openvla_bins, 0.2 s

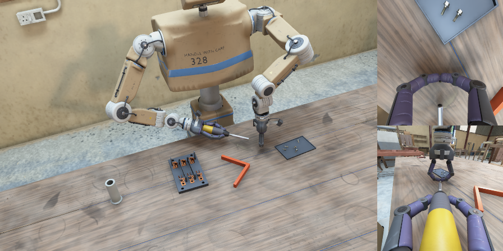R 153 33 1514, 97 24 -10, -22 61 -76, 26, tips 0 -21 146, 0 21 146. L 330 81 1500, 12 78 61, -20 62 -76, 0, tips 0 7 130, 0 -7 131. Base. Camera 1025, -12 -78 -61

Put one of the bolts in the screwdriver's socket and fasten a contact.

128 128 128 128 128 128 23 128 128 128 128 128 128 126 133 134 130 130 130 0 128 128 128 128 128 128 128 128 128
